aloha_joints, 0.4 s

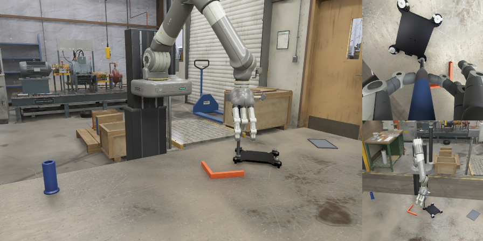R joints -8 36 8 109 -19 41 40, 563 124 146, 0 0 -100, 86 -51 0, 22, tips 0 -26 157, 30 94 176, 0 20 160, -30 94 176. Torso joints 803. Base. Camera 1335 -644 426, -83 52 -22, 53 85 0
[-0.132, 0.628, 0.134, 1.899, -0.327, 0.723, 0.700, 0.15, 0.000, -0.026, 0.157, 0.030, 0.094, 0.176, 0.000, 0.020, 0.160, -0.030, 0.094, 0.176, 0.803, 0.000, 0.000, 0.000]

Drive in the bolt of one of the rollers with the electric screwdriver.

[-0.132, 0.636, 0.134, 1.898, -0.325, 0.716, 0.703, 0.05, 0.000, -0.010, 0.149, 0.030, 0.094, 0.176, 0.000, -0.004, 0.147, -0.030, 0.094, 0.176, 0.803, 0.000, 0.000, 0.000]
